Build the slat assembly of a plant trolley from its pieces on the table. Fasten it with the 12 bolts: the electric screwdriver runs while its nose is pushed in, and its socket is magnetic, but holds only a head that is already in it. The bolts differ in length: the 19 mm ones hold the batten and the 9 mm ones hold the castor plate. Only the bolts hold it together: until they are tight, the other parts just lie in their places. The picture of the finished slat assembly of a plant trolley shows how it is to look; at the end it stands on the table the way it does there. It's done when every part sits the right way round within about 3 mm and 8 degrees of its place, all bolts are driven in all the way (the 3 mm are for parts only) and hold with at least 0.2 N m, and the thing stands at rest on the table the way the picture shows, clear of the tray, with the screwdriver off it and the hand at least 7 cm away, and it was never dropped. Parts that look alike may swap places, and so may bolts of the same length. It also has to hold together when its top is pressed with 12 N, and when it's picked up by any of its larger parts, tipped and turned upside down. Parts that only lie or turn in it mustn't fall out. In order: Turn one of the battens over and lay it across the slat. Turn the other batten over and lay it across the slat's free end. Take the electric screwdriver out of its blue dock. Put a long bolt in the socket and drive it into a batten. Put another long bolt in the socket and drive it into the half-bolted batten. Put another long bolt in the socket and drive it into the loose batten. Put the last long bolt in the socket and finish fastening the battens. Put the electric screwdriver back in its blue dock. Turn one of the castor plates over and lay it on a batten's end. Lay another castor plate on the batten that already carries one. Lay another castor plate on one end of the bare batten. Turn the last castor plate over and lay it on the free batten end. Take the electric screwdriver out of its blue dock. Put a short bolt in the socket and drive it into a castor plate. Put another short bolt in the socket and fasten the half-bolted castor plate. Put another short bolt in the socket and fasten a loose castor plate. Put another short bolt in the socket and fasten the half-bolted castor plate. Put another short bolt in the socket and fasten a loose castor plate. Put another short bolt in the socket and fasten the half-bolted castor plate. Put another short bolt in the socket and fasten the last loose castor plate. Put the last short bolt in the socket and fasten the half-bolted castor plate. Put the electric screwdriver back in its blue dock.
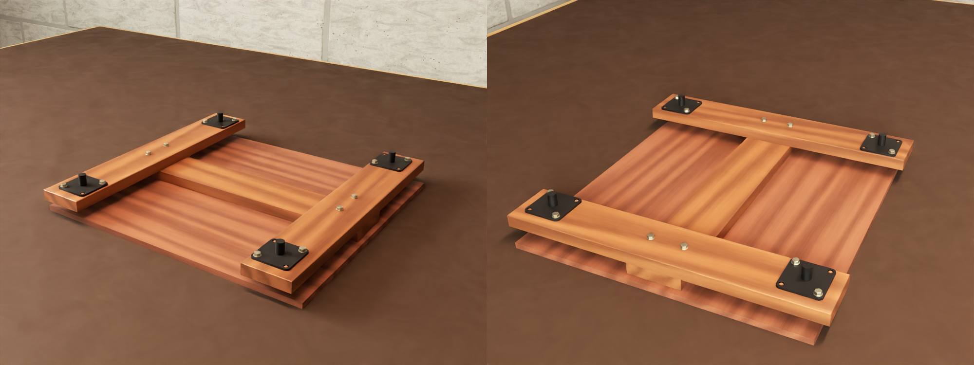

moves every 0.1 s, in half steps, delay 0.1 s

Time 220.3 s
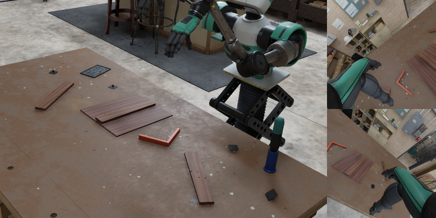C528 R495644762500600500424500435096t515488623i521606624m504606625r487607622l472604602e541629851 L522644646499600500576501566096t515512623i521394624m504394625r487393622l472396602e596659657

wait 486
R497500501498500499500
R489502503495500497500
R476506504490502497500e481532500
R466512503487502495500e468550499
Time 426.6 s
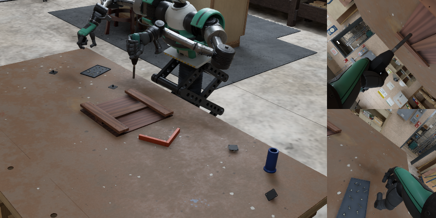C528 R410709807504600491422498438017t517524607i517568608m506543575r490540566l479539559e432667913 L476673706494513401597477491000t537435602i519466573m505467572r491471570l480472568e578677722

R519538523493526496500t500504500
R519536523493526496500t500506500
R522538522494526494500
R522542522494526494500t500503497i501492496m500501498r500500499l500500499
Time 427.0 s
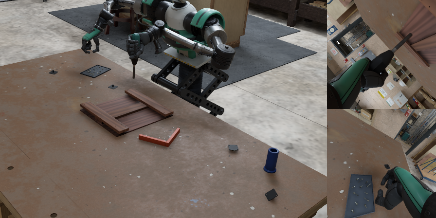C528 R414717812506599485411498454005t517531607i518559608m506543575r490540566l479539559e435669917 L476673706494513401597477491000t537435602i519466573m505467572r491471570l480472568e578677722

R522542522493524496500t501511493i503485491m501500497r500500497l500500498 Lr497487477
R519536519493522496500t502517489i504482487m501500497l501500497
R516532516496520495500t502513493i502490494m500500497r500500497l501501497 Li502492480
R512528512498514496500t500498503i498508504m500500502r500500502l500500502
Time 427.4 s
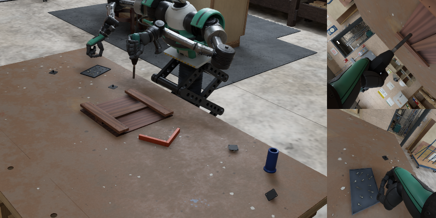C528 R419725816506598479404500471000t518539603i520550604m507543572r490540564l479539557e436671919 L476673706494513401597476491000t537435602i519466573m505467572r491472570l480472568e578677722

R510526506498508499500r500500502l500500502 Lr498487477
R507524504t500497503m500500502
R503522502m500500501r500500502l500500501
R499518502 Lt497491495
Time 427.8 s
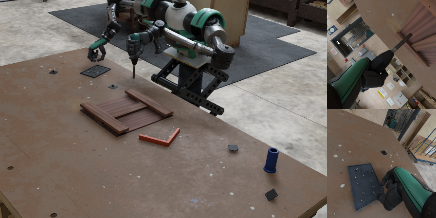C528 R421731817506597478403501478000t518537606i519557607m507543573r490540565l479539558e437672919 L476673706494513401597477491000t537435602i520466573m505467572r491471570l480472568e578677722

R499514502r500500501l500500501
R499508502
hold
Li501492480
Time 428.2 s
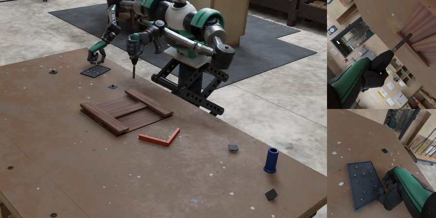C528 R420735818506597478403501478000t518536606i518558607m507543574r490540566l479539559e436673919 L476673706494513401597476491000t537436603i520466573m505467572r491471570l480472568e577677722

hold
hold
hold
Lt497490494
hold
hold
hold
Lt497490493
hold
hold
hold
Lr498487477
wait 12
Lt498491495
hold
Li502492480
hold
R501500498
R504502489500504500500
R506506478500506500500e481502470 Lt497490494
R507508474500508500500
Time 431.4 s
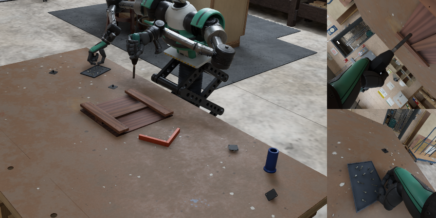C528 R421735816506597478402501479000t518536607i518558607m507543574r490540566l479539559e436673918 L476673706494513401597477491000t537436603i520466573m506467572r491471570l480472568e577677722

R503508476500508500500
R503510483 Lt497490493i501492480
R502512492
R501514498
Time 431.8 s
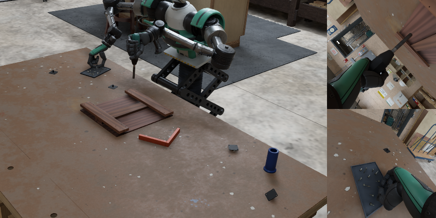C528 R421737812505597478401501483000t518536607i518558608m507543574r490540566l479539559e432674911 L476673705494513401597476491000t537435602i520466573m506467572r491471570l480472568e577677722

R502512501
R501508503
hold
Rt500499501
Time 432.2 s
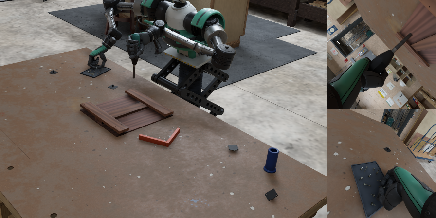C528 R421739812505597477401501483000t518537606i518558607m507543574r490540566l479539559e432675910 L476673706494513401597477491000t537435602i520466573m506467572r491471570l480472568e577677722

Rt500501499i500498499m500500499r500500499 Ll498489478
Rt500504498i501496498m500500497r500500497l500500498
Rt500505498i501495498
Rm500500497r500500497l501500497
R500502500i500498500m500500497r500500497
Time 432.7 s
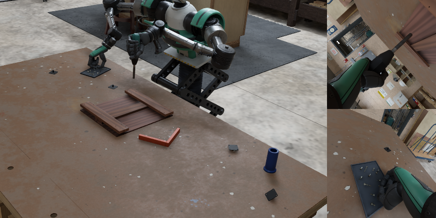C528 R421739812505597477401501483000t518540604i519554605m507543571r490540564l479539558e432675910 L476674706494513401597476491000t537435602i520466573m506467572r491471570l480472568e578677722

Rt500501500m500500497r500500497l501500497
Rm500500497r500500497
Ri500499500m500500497r500500497l500500498 Ll497489478
Rt500502500m500500497r500501497l500500498
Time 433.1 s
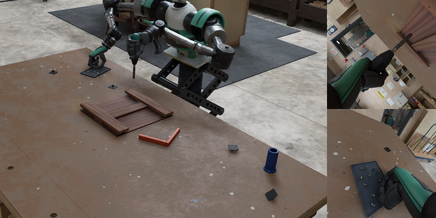C528 R421739812505597477401501483000t518540604i519554606m507543568r490540561l480539555e432675910 L476673706494513401597477491000t537435602i520466573m506467572r491471570l480472568e577677722

Rm500500497l500501498 Lt497491495
Rm500501498
Rr500501499
Rr500502499l500501500
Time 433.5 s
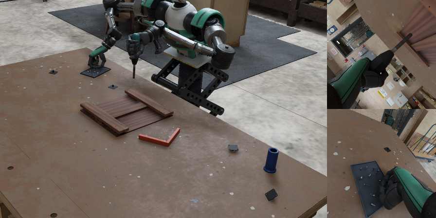C528 R421739812505597477401501483000t518540604i519554606m507544564r490541558l479540552e432675910 L476673706494513401597477491000t537435603i519466573m506467572r491471570l480472568e577677722

hold
hold
hold
Lt496490494
hold
Lm499492481
hold
hold
hold
Lt497490493
hold
hold
hold
hold
hold
hold
Ll497489477
Lt498491494
hold
hold
hold
Ll498489477
Lt497491495
hold
hold
hold
hold
hold
Ll497489477
hold
hold
Rt500501500
hold
hold
hold
hold
hold
Lm499491482
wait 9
Lt497490494
hold
hold
Lm498492482
hold
R501500503 L496500502503502499500t497490493
R501490503 L478504513510510499500
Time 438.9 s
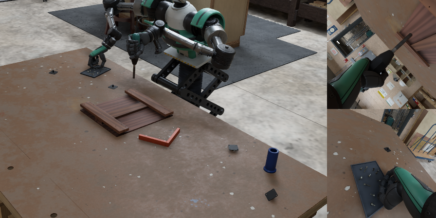C528 R421739812505597477401501483000t518540604i519554606m507544564r490542557l479541552e432675910 L476673706494513401597477491000t537435603i519466573m505467572r491471570l480472568e578677722

R499478502 L460512525520518498500
R501460498i500498500 L444520534530528497500
R504452498499496502500 L434526540534534497500
R506460494500488504500t500502499 L428528543539538498500
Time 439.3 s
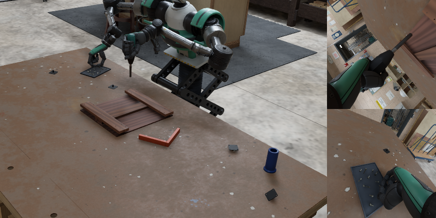C528 R421735812505597477401501483000t518540605i519554606m507544564r490542557l479541552e432674911 L468677710483525405595477477000t537435602i519466573m505467572r491471570l480472568e574678722

R505474491500482507500i500498499 L425530544540540496500i502492481m499492482
R507480488502480508500t500503499 L425530539540540496500
R510480487500478507500 L427532536540540496500
R511480486500478507500 L426532537540540499500l498489477
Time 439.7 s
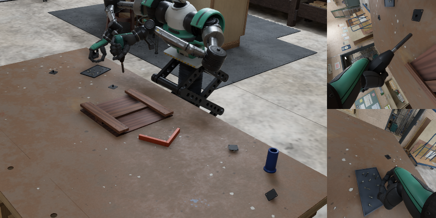C528 R422728810503598478404497473000t518540605i519553607m507544564r490542557l479541552e432673912 L451684719460549422584485448000t537435602i520466573m505467572r491472570l480472568e566680722

R510482487499478509500 L424532541540540499500
R510482487499478509500i500497499 L421532539539540498500
R509482489500478507500 L419530538539540498500t497491495
R508482486500478507500 L420528536537538497500
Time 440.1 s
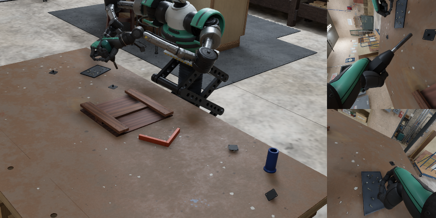C528 R424725807501598479410491457000t518540605i519554607m507544564r490542557l479541552e433672913 L435692727444567452566501425000t537435602i520466573m505467572r491472570l480472568e555684724

R508482486500478507500 L428526534534536497500
R510482487499478509500 L446522528527528498500
R509480489499478509500i501497498 L465518519520518498500
R509480489499478509500 L484508511510508499500m500492482r499487477
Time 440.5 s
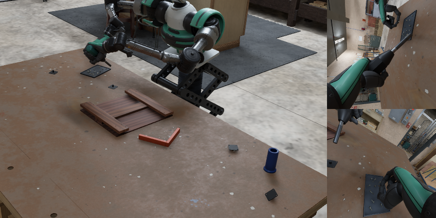C528 R426721804499598479419487443000t518540606i519553607m507544564r490542557l479541552e433671913 L419699735437576484546519413000t537435603i520466573m505467572r491472570l480472568e537687731

R510480487500476507500
R511482486500476507500
R510482487500478507500e498488499 L503496499498500499500
R510482487500478507500 Le502492497
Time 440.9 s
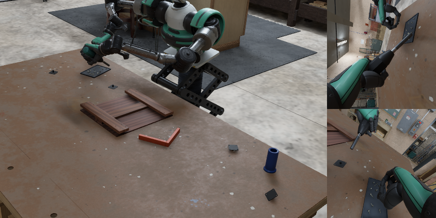C528 R428717801496598479430482430000t518540605i519553607m507544564r490542557l479541552e433670914 L417700736437577489542523412000t537435603i520466573m506467572r492472570l480472568e534688733

R510482487499478509500
R510480487499478509500 Lr498487477
R512484488500478507500 Li501492480
R510482487500478507500 Lt498490494
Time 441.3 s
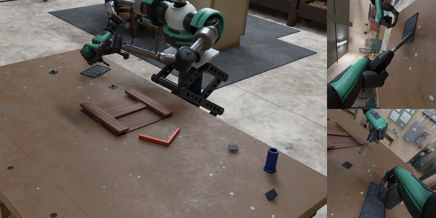C528 R430714798494597479444479420000t518540605i519553607m507544564r490542557l479541552e433668913 L417700736437576489542522412000t537435603i520466573m506467572r492472570l480472568e534687733

R511484486500478507500
R511486486499478509500
R513486487499478509500
R512488488500478507500 Lt497490493
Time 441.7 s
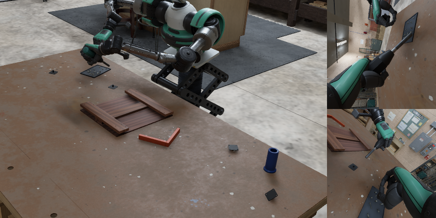C528 R432711795492597478458476412000t518540605i520553607m507544564r490542557l479541552e432667912 L417701736437577489542522412000t537435603i519466573m506467572r491472570l480472568e534687733

R510490487500478507500 Lm499492482
R511492486500478507500
R511492486500478507500
R510494487499478509500 Ll497489478
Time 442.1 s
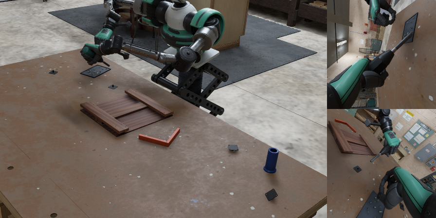C528 R434709792490597477475475407000t518540605i520553607m507544564r490542557l479541552e432667911 L417700736437577489542522412000t537435602i519466573m505467572r491472570l480472568e534687733

R510494487498478508500
R512496488496478507500t501503499
R509496489496478507500
R507500488495478504500 Ll498489478
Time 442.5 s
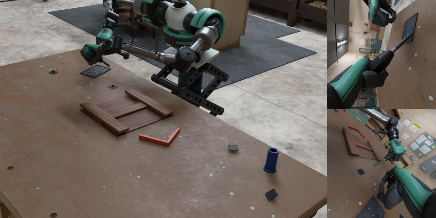C528 R436707789488596474491473404000t518540606i520553607m507544564r490542557l479541552e431667910 L417700736437577489542522412000t537435602i519466573m505467572r491472570l480472568e534687733

R507502488493478503500 Lt497491494i502492480
R508502491492478505500
R508502491492478505500
R508502491492478505500
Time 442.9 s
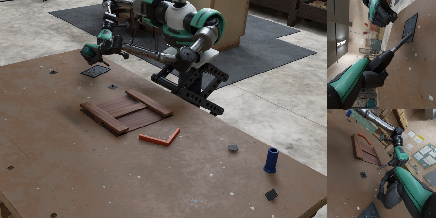C528 R437708787489594468508469405000t518540606i520553607m507544564r490542557l479541552e431667909 L417700736437577489542522412000t537435602i520466573m505467572r491472570l480472568e534687733

R509502489494478506500
R509502489494478506500
R509504489492478505500
R507506488492478505500 Lr498487478
